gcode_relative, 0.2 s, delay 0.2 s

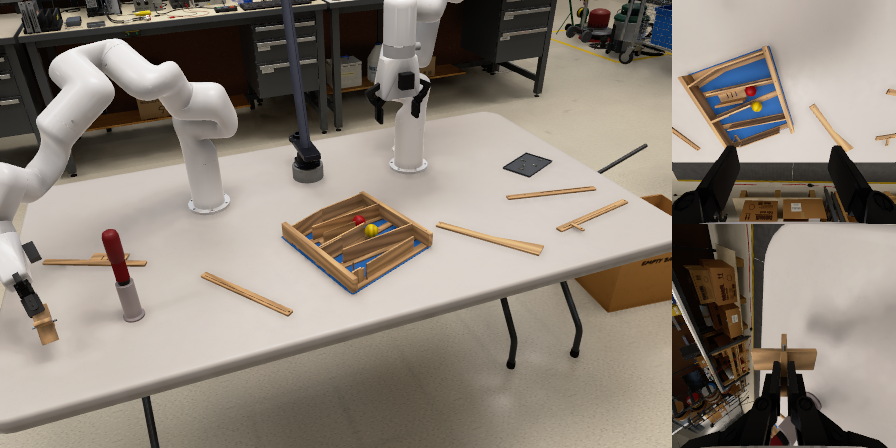R 528 -742 111, 66 29 -70, -69 -16 -71, 7. L 363 146 316, 0 0 -100, 0 100 0, 89. Camera 1566 -414 833, -81 26 -53, 33 94 -4

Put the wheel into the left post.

T1 G91 G1 X0.3 Y-0.1 Z1.1 A0.0 B0.0 C0.0 S0.0
T2 G91 G1 X0.0 Y0.1 Z0.0
